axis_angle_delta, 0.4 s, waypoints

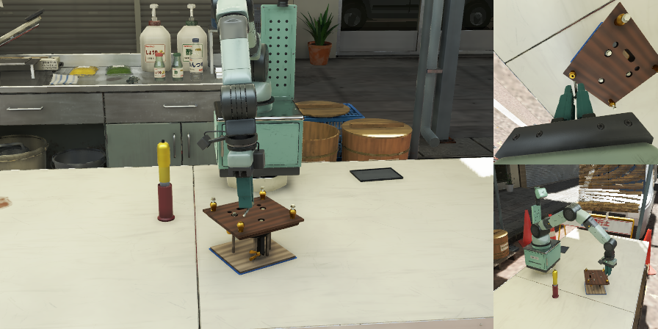R 581 -89 179, 2 7 -100, -97 25 0, 11. Camera 1838 -210 707, -94 9 -33, 9 100 1

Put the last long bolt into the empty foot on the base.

position: 0.2 -0.2 -0.1; rotation: -0.86 -0.51 -0.09 0.2; gripper: 0.0
